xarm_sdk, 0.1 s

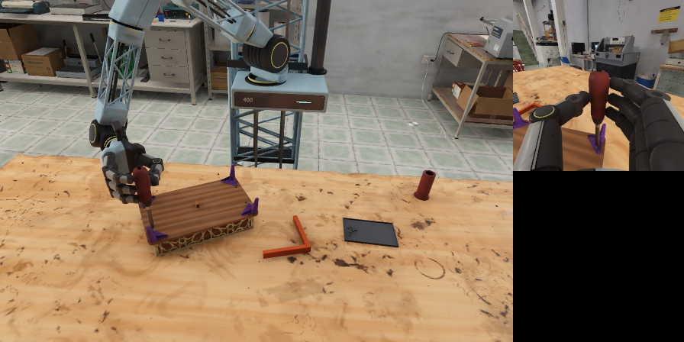R 718 -260 216, 77 64 -4, 64 -77 -3, 29, tips 0 -27 175, 30 25 177, 0 26 177, -30 24 177. Camera 1359 60 702, -83 -6 -56, -8 100 2
arm.set_servo_cartesian([717.7, -260.1, 215.6, -142.1, -87.1, 2.0])
arm.set_gripper_position(162)
arm.move_thumb(0.0, -26.6, 175.4)
arm.move_index(30.3, 25.1, 177.4)
arm.move_middle(0.0, 25.8, 177.3)
arm.move_ring(-30.3, 23.7, 177.4)

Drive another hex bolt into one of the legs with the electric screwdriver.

arm.set_servo_cartesian([718.1, -259.3, 213.5, -141.5, -87.2, 1.4])
arm.set_gripper_position(77)
arm.move_thumb(0.0, -7.0, 168.4)
arm.move_index(30.3, 14.2, 174.3)
arm.move_middle(0.0, 14.4, 174.0)
arm.move_ring(-30.3, 13.8, 174.0)
